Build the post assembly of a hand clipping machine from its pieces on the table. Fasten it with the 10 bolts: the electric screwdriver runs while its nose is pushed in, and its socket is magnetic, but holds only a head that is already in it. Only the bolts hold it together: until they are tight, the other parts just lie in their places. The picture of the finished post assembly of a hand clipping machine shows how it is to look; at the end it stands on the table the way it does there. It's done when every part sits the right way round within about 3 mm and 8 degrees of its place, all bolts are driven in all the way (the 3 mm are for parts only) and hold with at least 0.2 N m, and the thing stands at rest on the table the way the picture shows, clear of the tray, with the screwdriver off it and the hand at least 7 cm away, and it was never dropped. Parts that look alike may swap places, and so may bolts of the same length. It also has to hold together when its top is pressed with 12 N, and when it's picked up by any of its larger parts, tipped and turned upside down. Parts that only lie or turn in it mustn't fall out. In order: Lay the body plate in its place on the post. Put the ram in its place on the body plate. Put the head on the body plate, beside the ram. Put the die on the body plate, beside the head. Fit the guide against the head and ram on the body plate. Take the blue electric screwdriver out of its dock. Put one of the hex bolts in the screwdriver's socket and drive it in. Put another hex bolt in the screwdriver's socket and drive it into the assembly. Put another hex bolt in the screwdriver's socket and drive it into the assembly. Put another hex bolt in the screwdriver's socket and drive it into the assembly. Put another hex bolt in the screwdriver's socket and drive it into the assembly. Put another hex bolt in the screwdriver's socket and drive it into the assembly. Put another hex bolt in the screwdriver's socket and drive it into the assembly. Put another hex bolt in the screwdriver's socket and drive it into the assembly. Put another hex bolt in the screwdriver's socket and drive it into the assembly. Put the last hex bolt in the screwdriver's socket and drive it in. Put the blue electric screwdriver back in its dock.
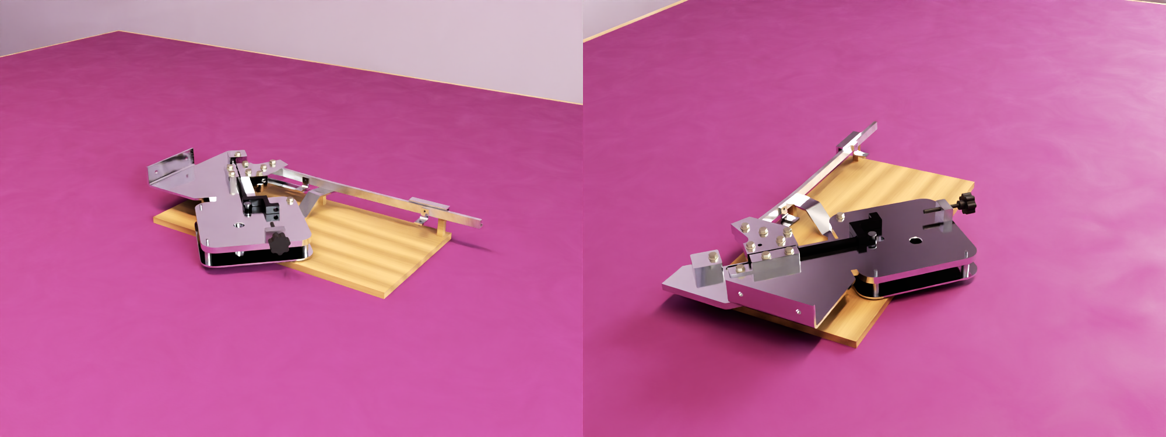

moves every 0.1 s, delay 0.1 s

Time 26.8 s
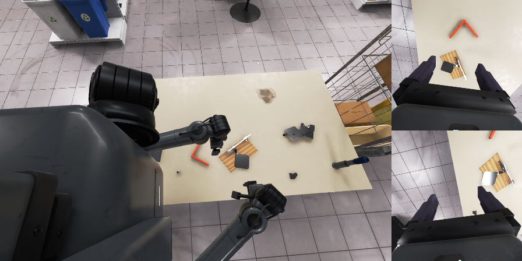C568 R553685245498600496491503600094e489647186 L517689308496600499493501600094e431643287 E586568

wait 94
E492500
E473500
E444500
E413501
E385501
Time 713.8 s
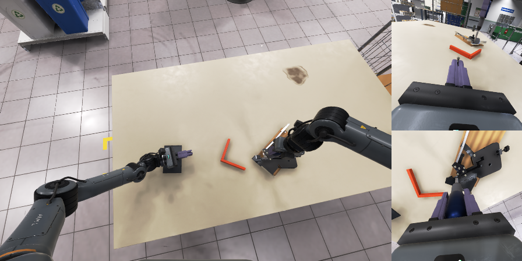C569 R584671291497600503597503476035e634577243 L492699295596506526527500404002e395628244 E500569

hold
hold
hold
hold
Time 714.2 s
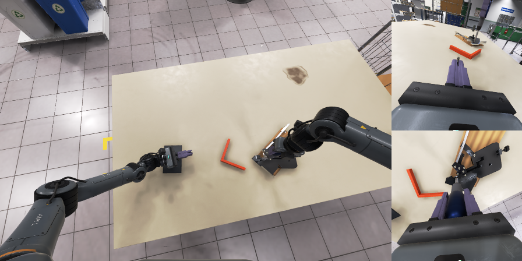C569 R584671291497600503597503476035e634576243 L492699295596506526527500404002e395628244 E500569

hold
hold
hold
hold
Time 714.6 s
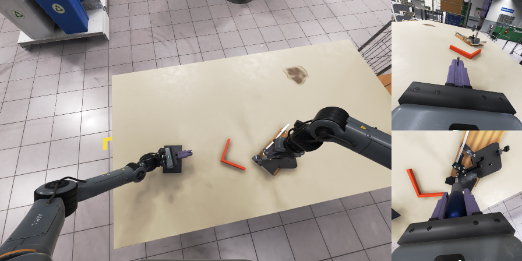C569 R584671291497600504597503476035e634576243 L492699295596506526527500404002e395628244 E500569

hold
hold
hold
R499504499
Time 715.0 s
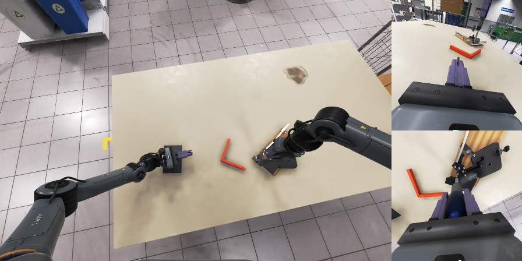C569 R584671291497600503597503476035e634576243 L492699295596506526527500404002e395628244 E500569

hold
hold
hold
hold
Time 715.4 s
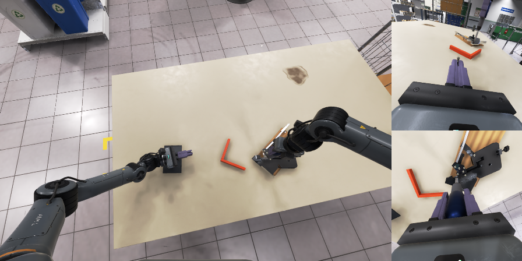C569 R584671291498600504597503476035e634577243 L492699295596506526527500404002e395628244 E500569

R500504498
hold
R501504499
R501504500
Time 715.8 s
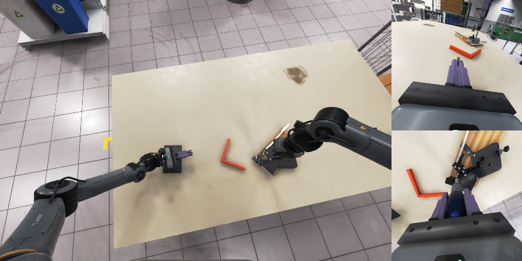C569 R584671291498600504597503476035e634576243 L492699295596506526527500404002e395628244 E500569

R500505501
hold
R499504500
R498504499
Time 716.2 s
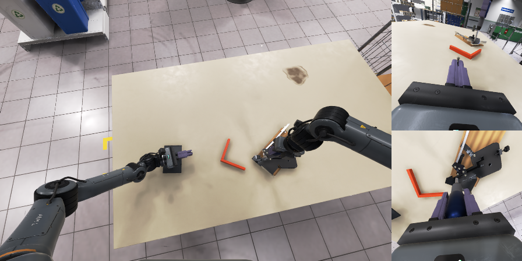C569 R584671292497600503597503476035e634577243 L492699295596506526527500404002e395628244 E500569

R499504498
hold
R500504497
R501504498
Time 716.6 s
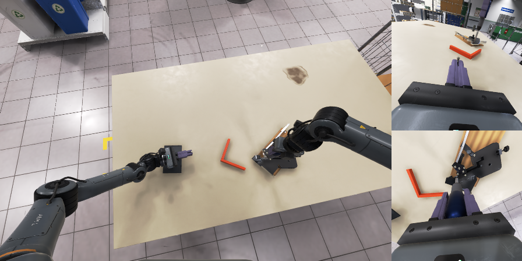C569 R584671291498600503597503476035e634577243 L492699295596506526527500404002e395628244 E500569

R501504499
hold
R500504500
hold
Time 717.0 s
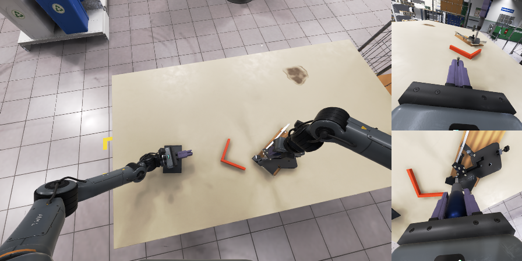C569 R584671291497600504597504476035e634576242 L492699295596506526527500404002e395628244 E500569

hold
hold
R499504499
Re500528490
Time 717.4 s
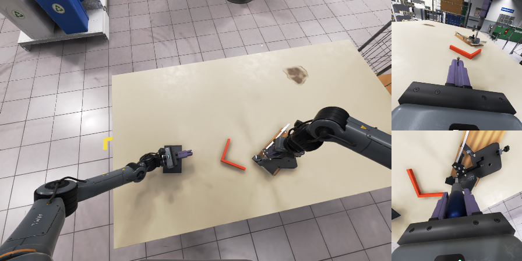C569 R584671291497600503597503476035e634577243 L492699295596506526527500404002e395628244 E500569

hold
hold
hold
hold
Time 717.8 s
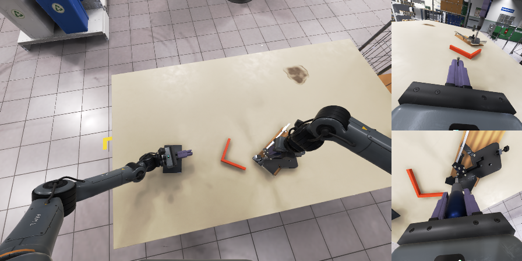C569 R584670291498600504597503476035e634582241 L492698295596506527527500404002e394627244 E500569

hold
hold
R500504499
hold
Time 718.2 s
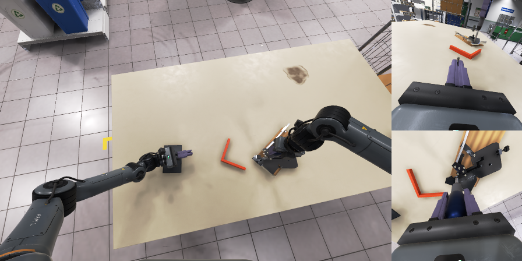C569 R584670291498600504597503476035e634582240 L492698295596506526527500404002e395627244 E500569

hold
hold
hold
R500505499
